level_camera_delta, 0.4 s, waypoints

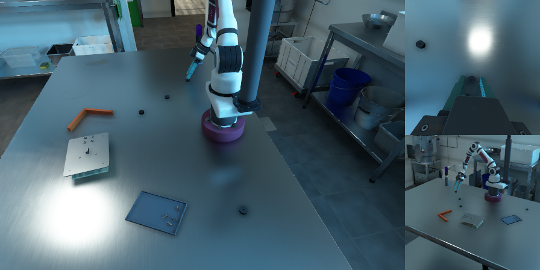R -70 551 1054, -47 88 0, 0 0 100, 36. Camera 588, 0 68 73, 100 0 0

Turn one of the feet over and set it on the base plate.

R497525499500500500500
